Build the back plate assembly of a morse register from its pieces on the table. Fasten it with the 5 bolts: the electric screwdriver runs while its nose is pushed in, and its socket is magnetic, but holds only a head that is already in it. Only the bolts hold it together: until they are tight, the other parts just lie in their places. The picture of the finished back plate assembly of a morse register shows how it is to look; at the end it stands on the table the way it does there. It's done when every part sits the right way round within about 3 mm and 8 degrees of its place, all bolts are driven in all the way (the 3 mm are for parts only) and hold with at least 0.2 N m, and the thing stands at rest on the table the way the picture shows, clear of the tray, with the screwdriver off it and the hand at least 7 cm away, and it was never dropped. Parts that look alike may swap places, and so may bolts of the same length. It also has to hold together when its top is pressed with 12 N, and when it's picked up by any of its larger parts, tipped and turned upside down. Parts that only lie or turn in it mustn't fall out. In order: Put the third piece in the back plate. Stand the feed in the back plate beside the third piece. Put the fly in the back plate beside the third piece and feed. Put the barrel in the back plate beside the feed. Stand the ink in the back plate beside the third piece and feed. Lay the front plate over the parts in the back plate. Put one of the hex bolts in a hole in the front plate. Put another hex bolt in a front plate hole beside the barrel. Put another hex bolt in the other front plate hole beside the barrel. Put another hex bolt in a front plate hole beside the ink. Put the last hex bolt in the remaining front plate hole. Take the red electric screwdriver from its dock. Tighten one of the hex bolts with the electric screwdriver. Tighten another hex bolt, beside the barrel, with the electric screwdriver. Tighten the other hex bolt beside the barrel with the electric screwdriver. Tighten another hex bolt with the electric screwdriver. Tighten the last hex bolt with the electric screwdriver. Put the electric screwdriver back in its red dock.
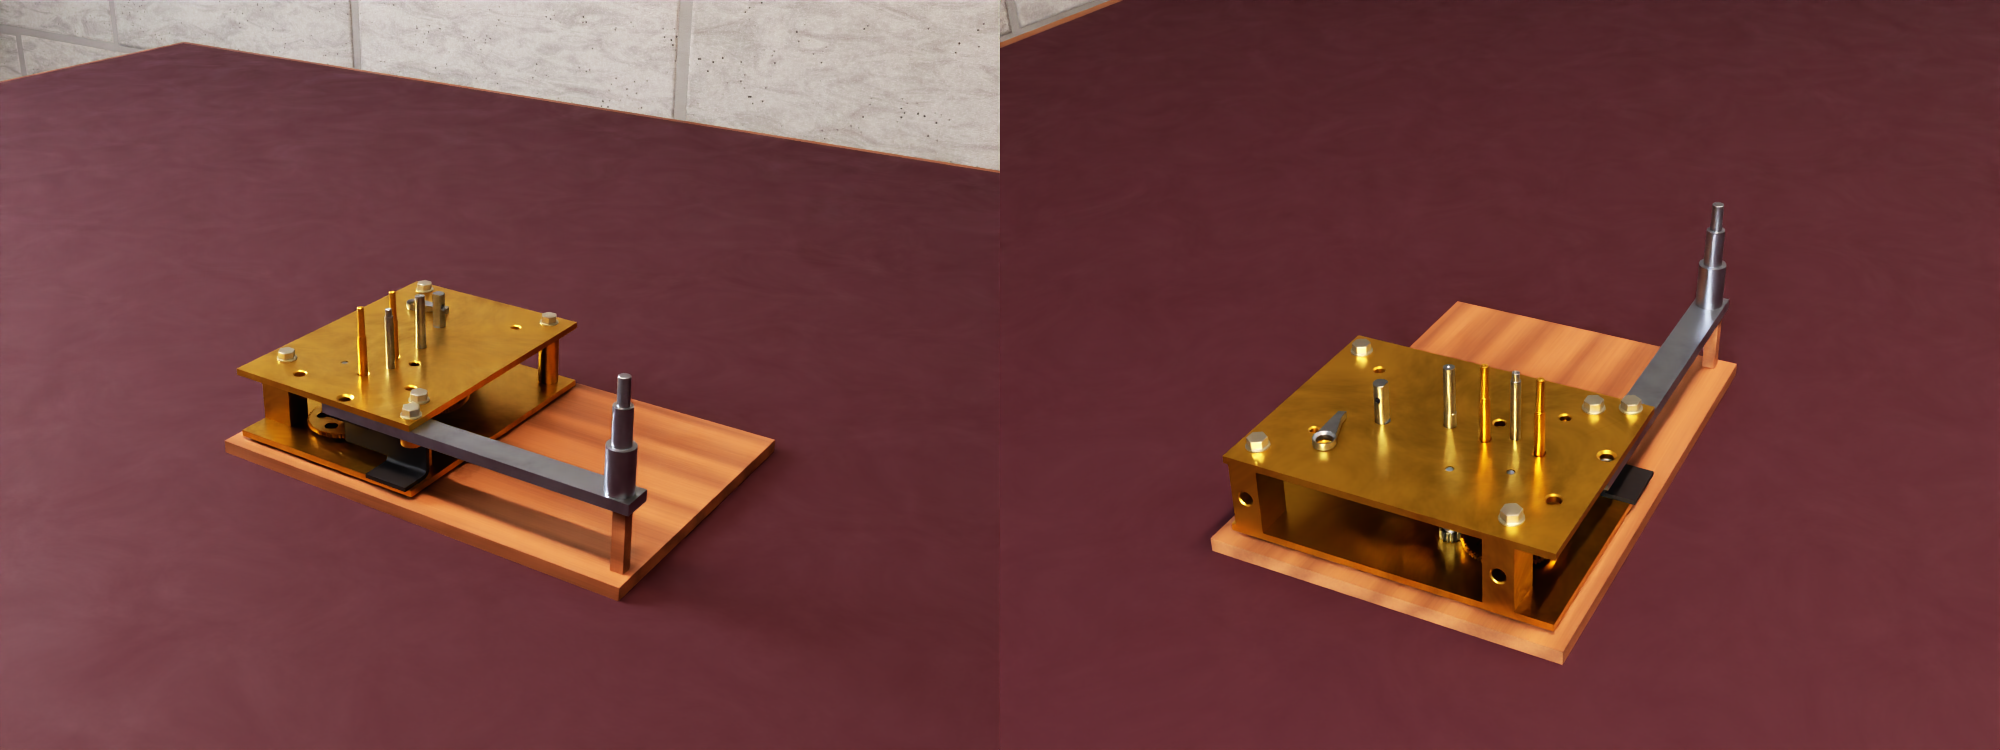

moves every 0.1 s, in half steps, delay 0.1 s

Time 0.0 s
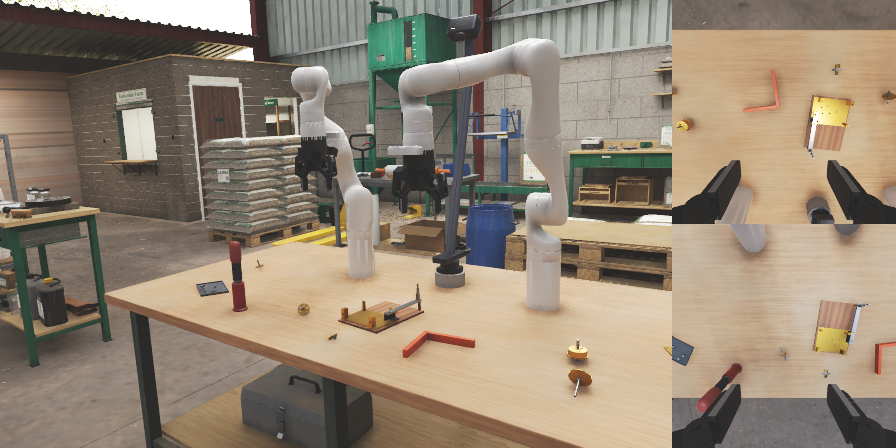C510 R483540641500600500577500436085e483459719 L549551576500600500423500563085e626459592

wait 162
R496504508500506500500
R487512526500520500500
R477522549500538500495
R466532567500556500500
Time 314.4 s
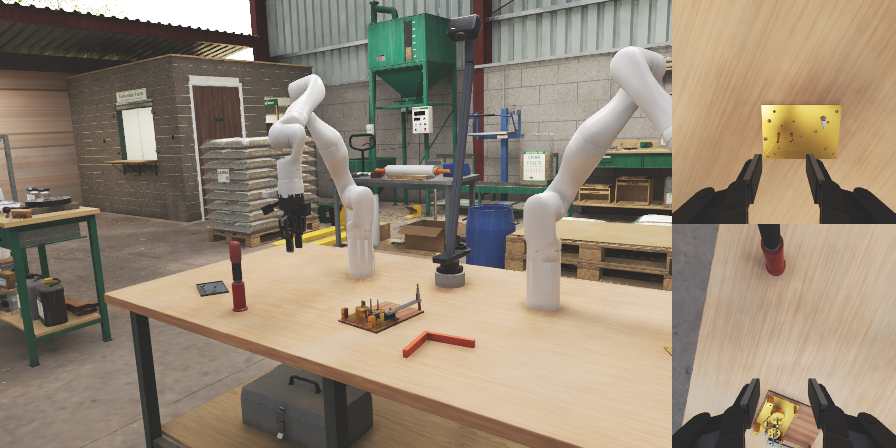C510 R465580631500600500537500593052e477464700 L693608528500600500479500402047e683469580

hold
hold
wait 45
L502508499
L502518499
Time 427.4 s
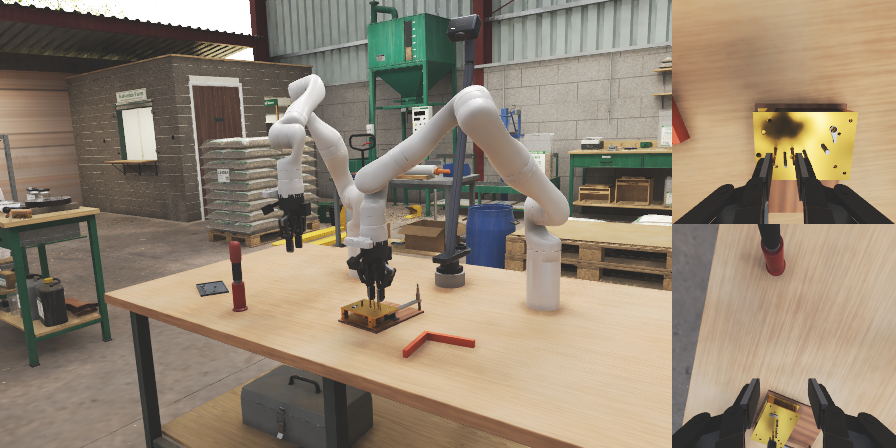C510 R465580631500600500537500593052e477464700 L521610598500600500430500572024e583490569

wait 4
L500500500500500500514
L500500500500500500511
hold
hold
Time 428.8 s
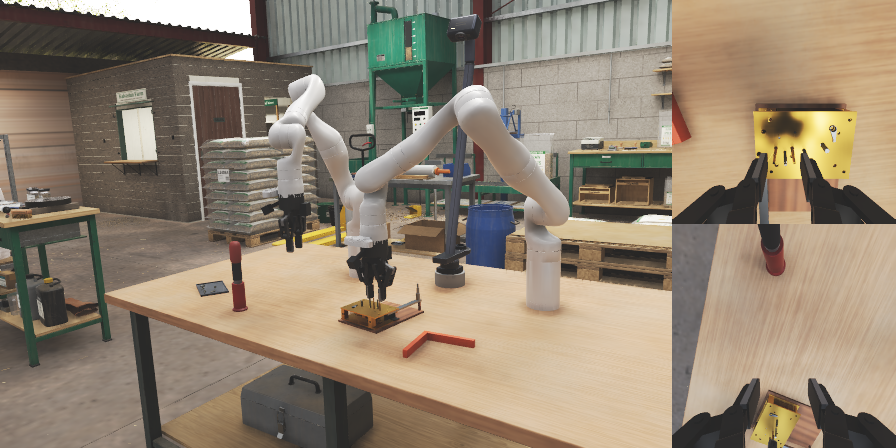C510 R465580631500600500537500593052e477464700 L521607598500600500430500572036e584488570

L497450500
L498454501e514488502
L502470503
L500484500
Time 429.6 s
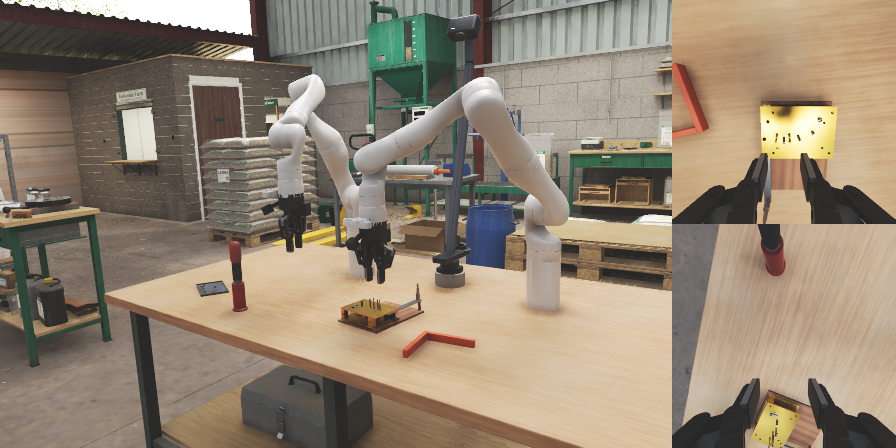C510 R465580631500600500537500593052e477464700 L521597599500600500430500572035e587485570

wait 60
R495502507500498500500
R480504520500490500500
R461510541500482500497
R445514559500476500500
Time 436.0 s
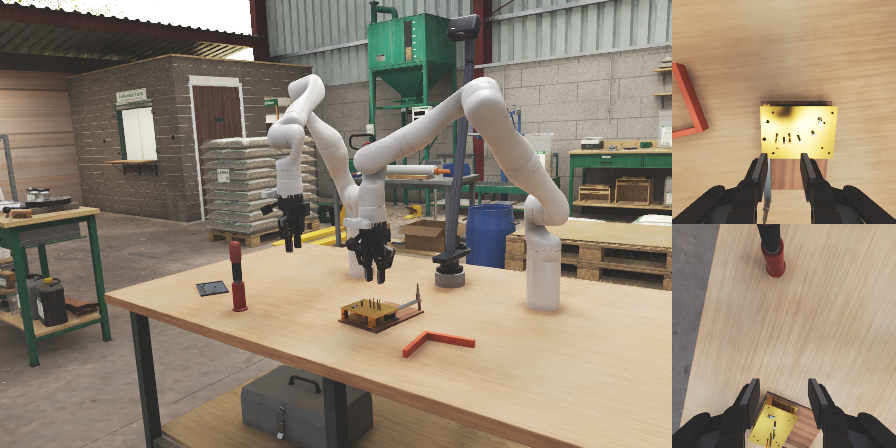C510 R462580633500600500532500595052e476464703 L521597599500600500430500572035e587485570

R435518569500470500495e474502548
R432520572500468500500
R430522573500468500500
R429524571499470498500
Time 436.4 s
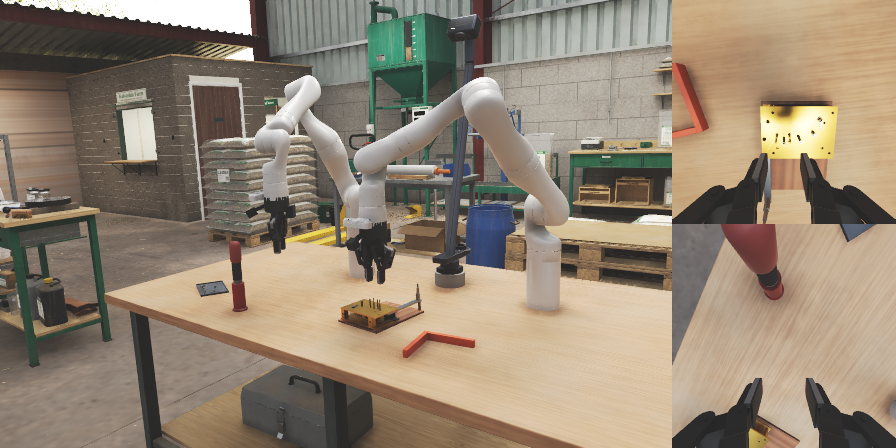C510 R449584648500600500511500599047e471464713 L521597599500600500430500572035e587485570

R426524571500468500496
R426522571500468500500e464516548
R429518571500468500497
R429518574500468500500
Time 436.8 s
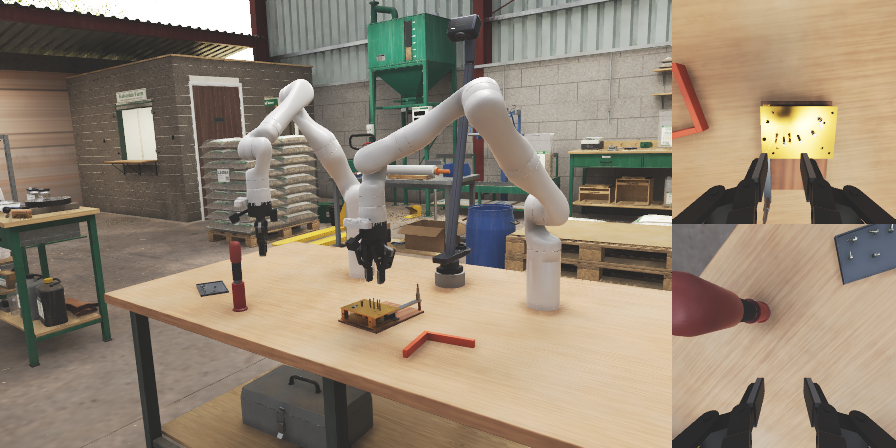C510 R436588661500600500491500600043e466467720 L521597599500600500430500572035e587485570

R431520574500466500500e468520553
R430518573501466502500
R432518572501468502496
R433520570500468500500e466530554
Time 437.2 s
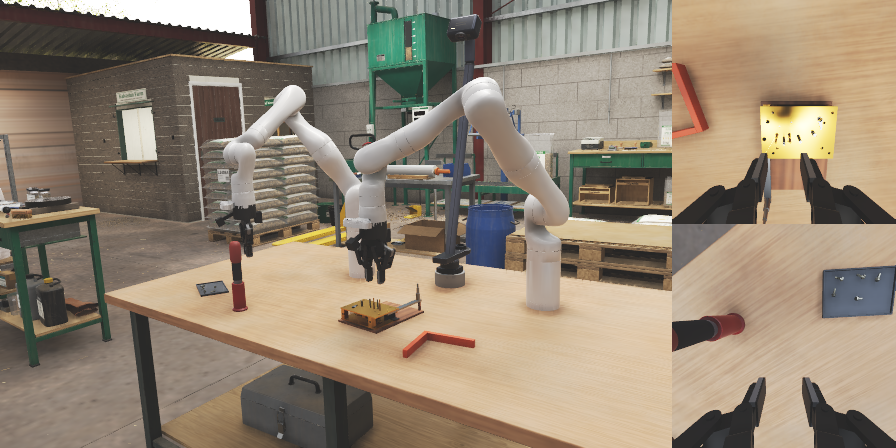C510 R419593678500600500464500593036e458472733 L521597599500600500430500572035e587485570

R432522572500468500500
R430522570500468500500
R429520571500468503496
R429522571501468502500e468542553
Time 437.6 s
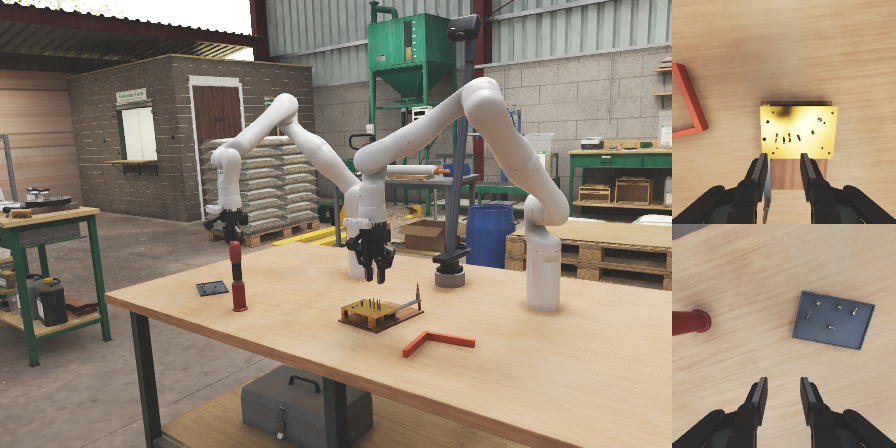C510 R406596691501600500445500584036e452478742 L521597599500600500430500572035e587485570

R432520566500470500500
R445518556500474500500
R459512542501482502500
R480508520501490502500
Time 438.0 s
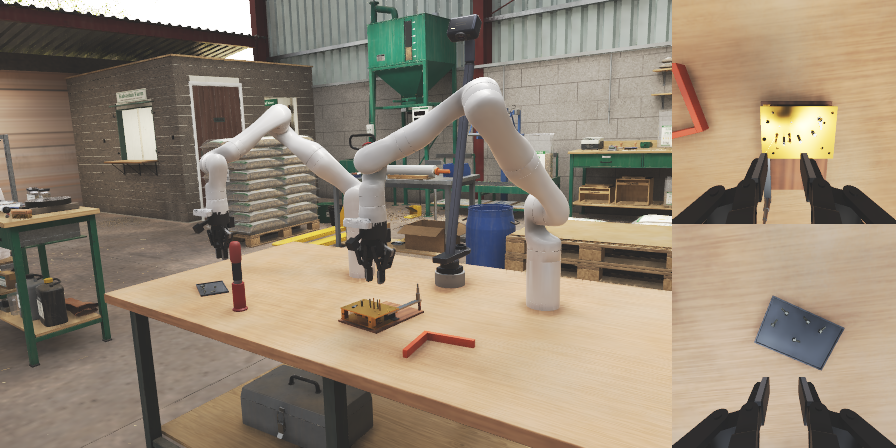C510 R392601706500600500427501568032e445487753 L521597599500600500430500572035e587485570

R492502506500496500503
R498500501500500500503
R500500500501500502503
R502500499501500502495
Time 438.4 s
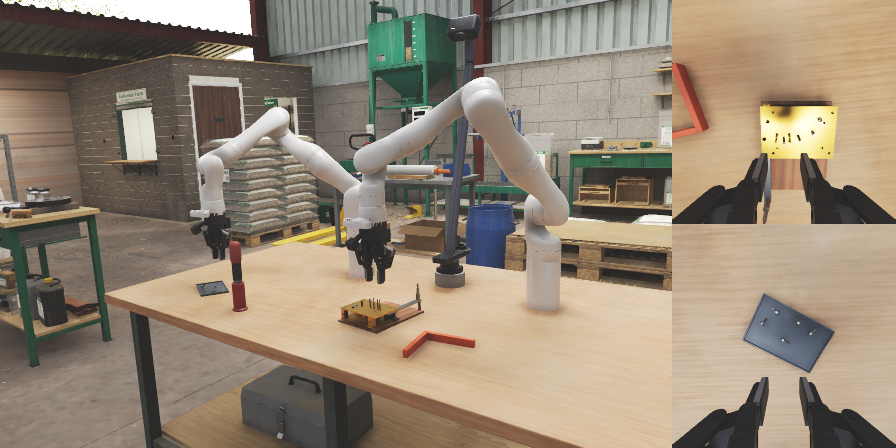C510 R390602708500600500425501567035e444488753 L521597599500600500430500572035e587485570

hold
hold
hold
hold
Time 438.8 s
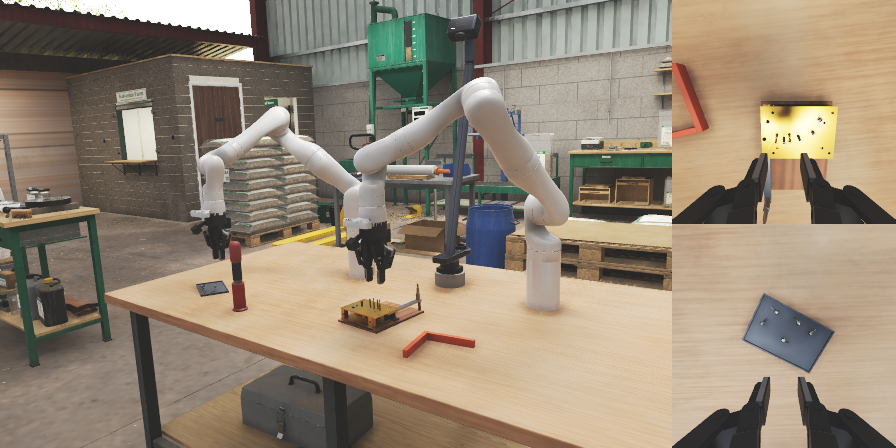C510 R390602707500600500425500566030e445488753 L521597599500600500430500572035e587485570

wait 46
R500502500500496500503
R497510500500482500503
R496520498500464500493e481528518
R493528498500450500500
R489532499500442500486e471546525
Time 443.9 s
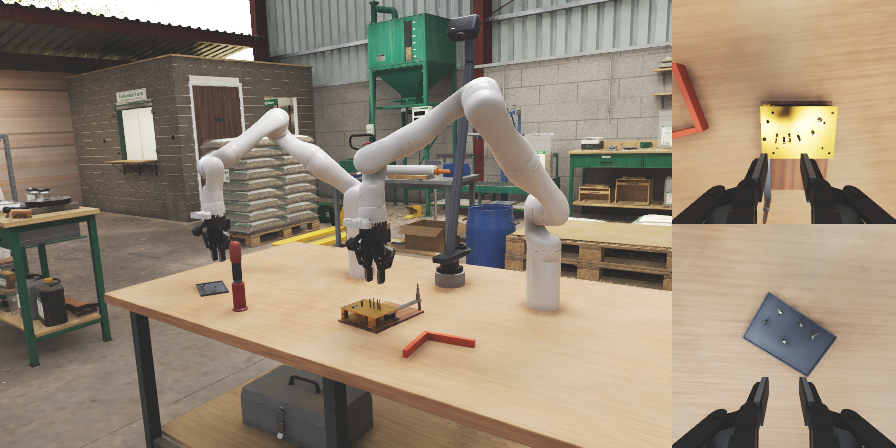C510 R389604707500600500415500552024e441492756 L521597599500600500430500572035e587485570

R488536497500436500500e463564537
R486536498500432500495e459586548
R486536496500430500500e457600549
R486534496500432500500e459602542
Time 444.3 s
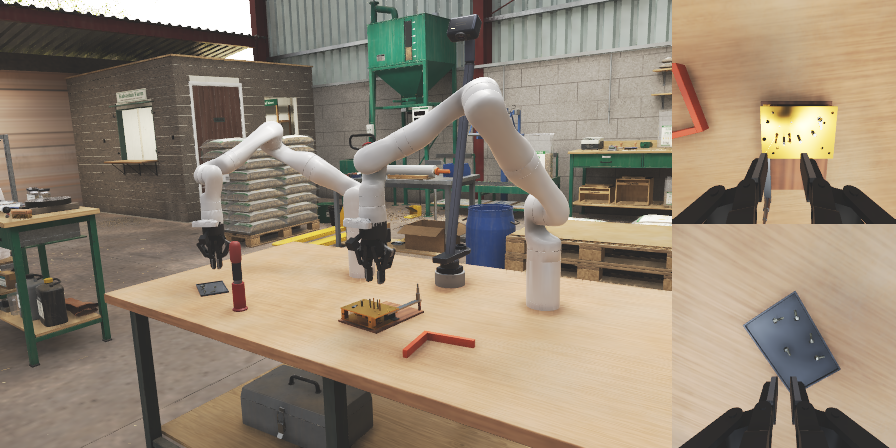C510 R387611707500600500400500507013e434508765 L521597599500600500430500572035e587485570

R491532492500442500500e470578524
R492524496500456500500
R498514497500474500500
R499506498500490500503
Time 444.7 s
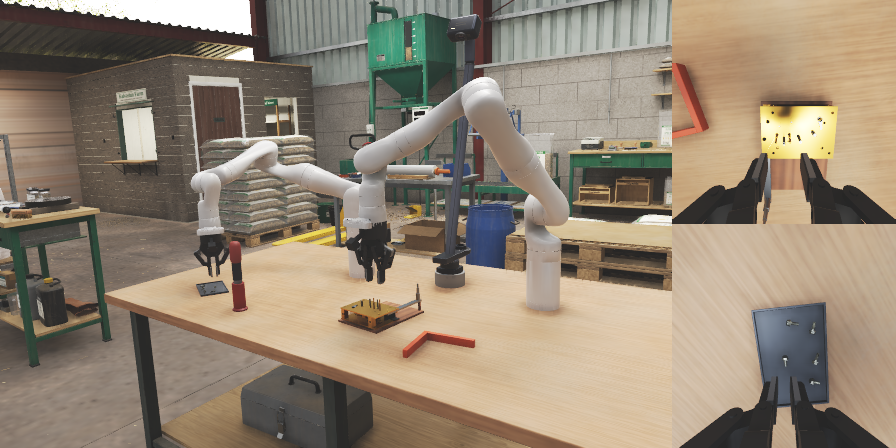C510 R385617706500600500405500469013e429520768 L521597599500600500430500572035e587485570

hold
R500500500
R500500500500500500494
hold
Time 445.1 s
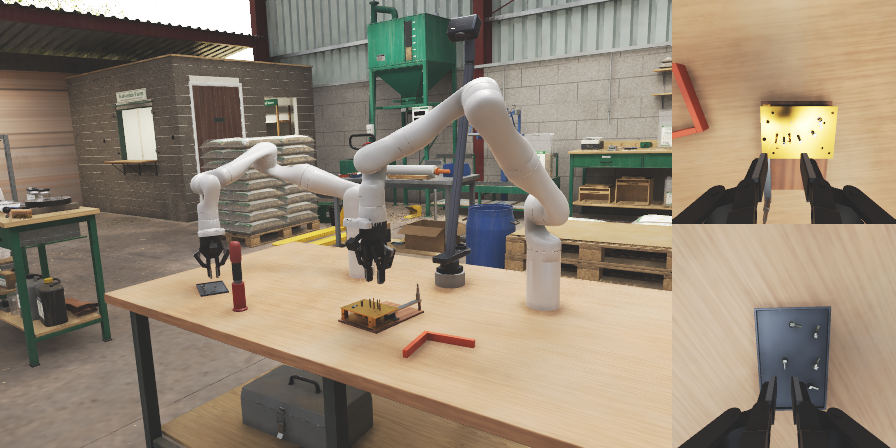C510 R385617706500600499406500467016e429520768 L521597599500600500430500572035e587485570

hold
hold
hold
hold
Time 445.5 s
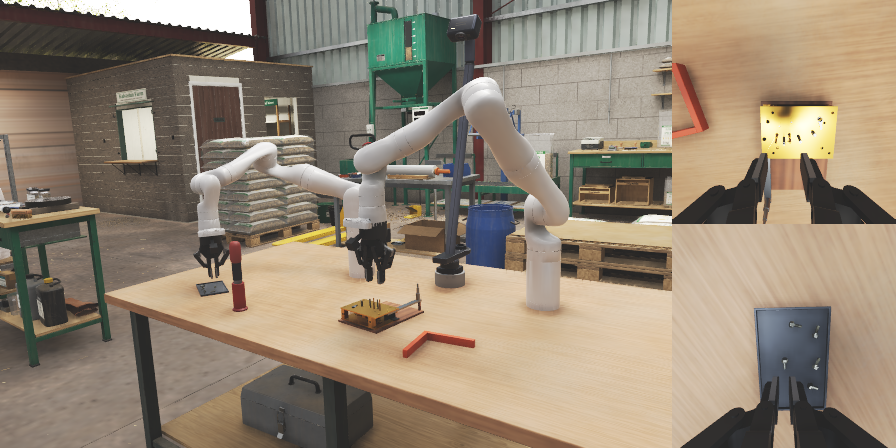C510 R385617706500600500406500467011e429520768 L521597599500600500430500572035e587485570

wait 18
R500502500
R500508500
R500518500
R500526500500498500500
R500528500
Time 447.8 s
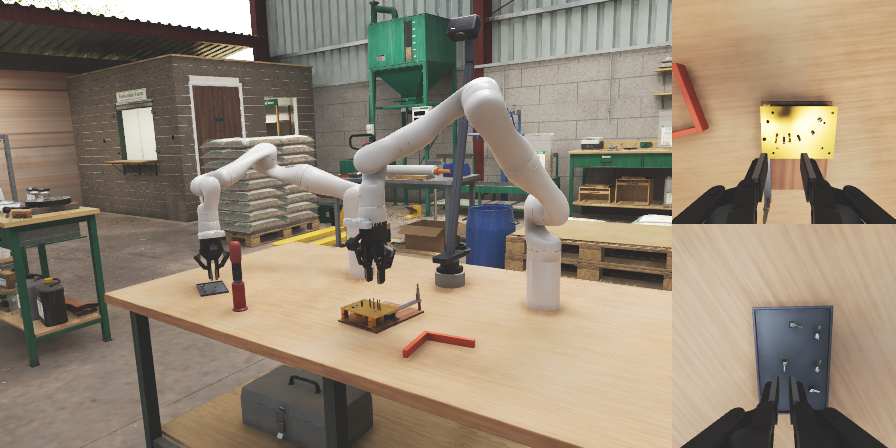C510 R385621706500600500406500466011e428521768 L521597599500600500430500572035e587485570

R498524501e493520501
R498520501
R500514500
R500506500
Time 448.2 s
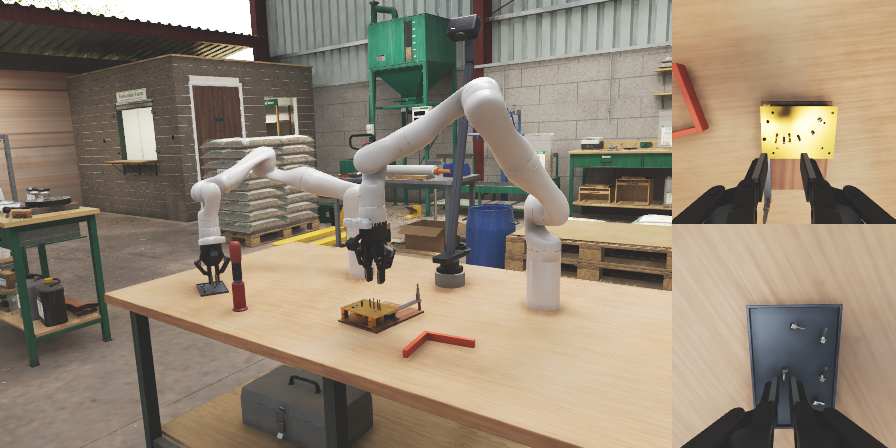C510 R385625706500600499406500466011e427525768 L521597599500600500430500572035e587485570

hold
hold
R500500500
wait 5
R498502501
R500504500
R500506500
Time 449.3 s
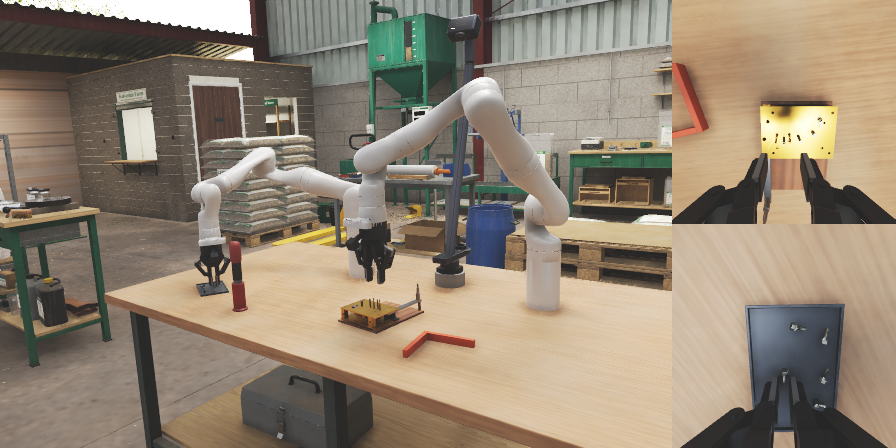C510 R384626706500600500406500466011e427525768 L521597599500600500430500572035e587485570

R500506500
hold
R501506502
R498508501
R500500500
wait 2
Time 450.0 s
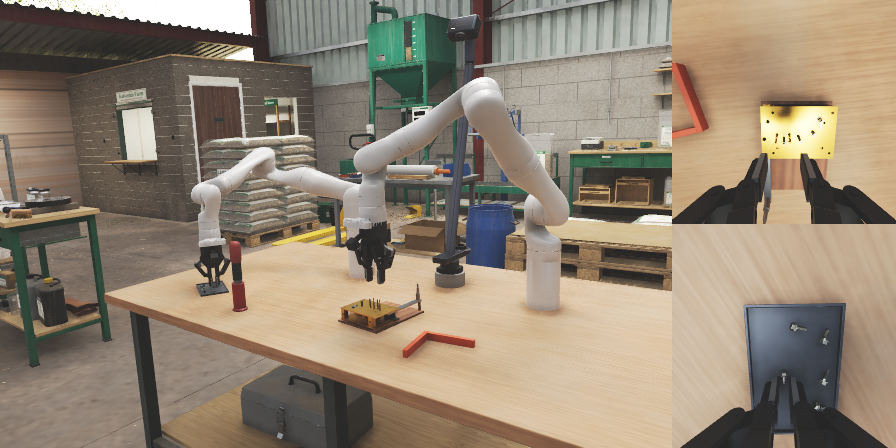C510 R384626706500600500406500466011e427525768 L521597599500600500430500572035e587485570

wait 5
R500500500500500500495
R500500500500500500495
hold
hold
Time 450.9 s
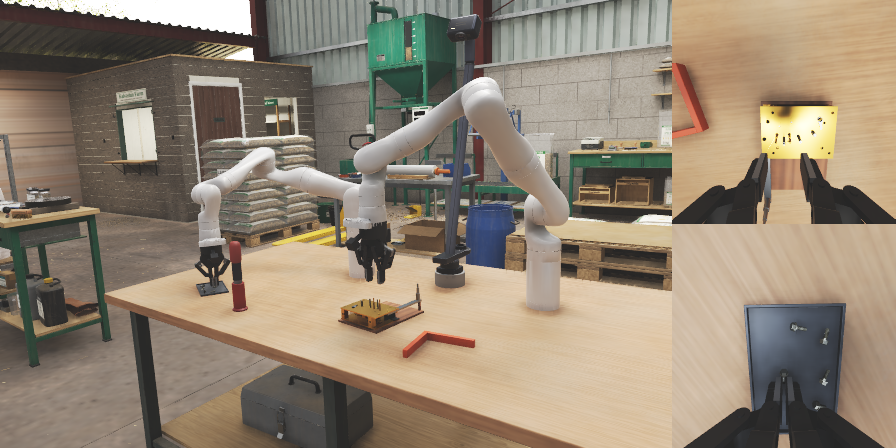C510 R384626706500600500406500466003e427525768 L521597599500600500430500572035e587485570

hold
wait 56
L497500500503488500500
R500498500 L493498501504472499503
R500488500 L488496501509454498500
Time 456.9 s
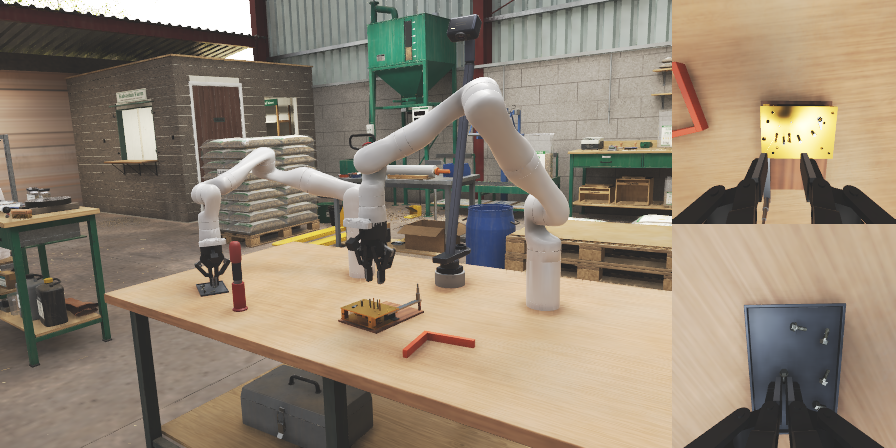C510 R384626706500600500406500466003e427525768 L521597599500600502426499567036e587485570

R500472500 L487494506512440499500
R503448498 L485494504512434499495
R508430494500498497500 L485494507512432499494
R516414482499496493500e510462484 L485496507513432497500
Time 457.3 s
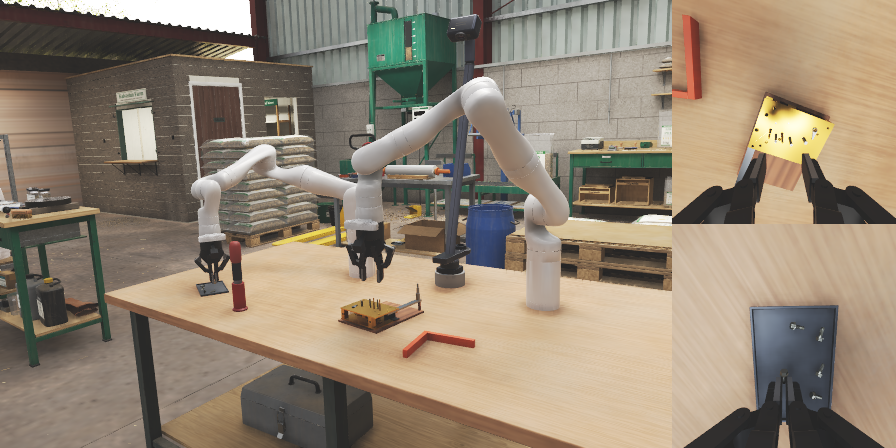C510 R385619706500600500406500466003e430518768 L518596599499600509405497530032e587484572

R529408472500494487500 L487494506513432497500
R537406466499494486500 L485494504515434496500
R538402465498494484500e505464468 L484494505513434494500
R542404462499492483500 L487496503514434492500
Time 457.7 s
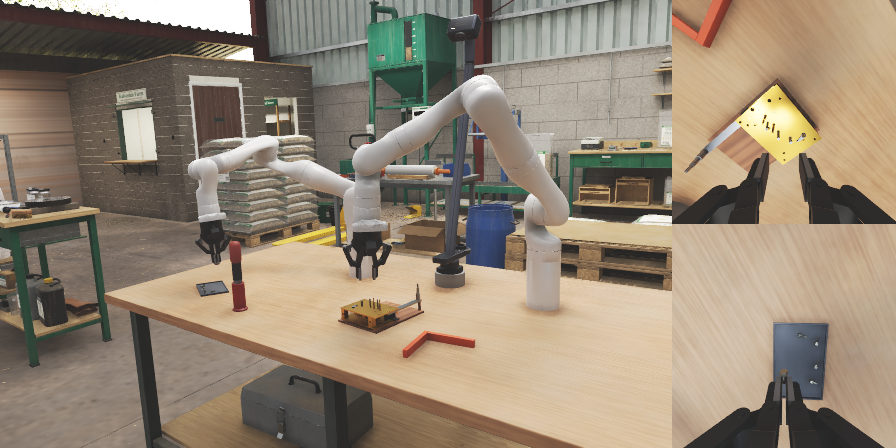C510 R390602701507600499407506463003e431512764 L515595601496599516401498486033e588483572

R547408460499492483500 L485494504515434490503
R559418449498492481500e501474459 L484494502515434490500
R567432442498492481500 L485496504516434488497
R576452432497492480500 L484494505517436486500
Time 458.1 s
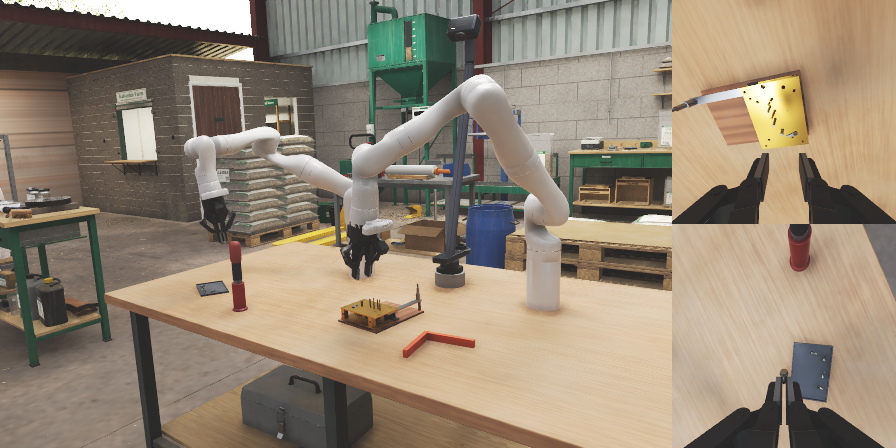C510 R402581691520598498411517457003e432504755 L512594601493597525423510437036e588482574

R578466428498492481500e488496456 L484494502517436486493
R581482426496492482500 L485496504518436484500
R584492426496492482500 L485494504518436484500
R584498429496494482500 L485494504519436482500
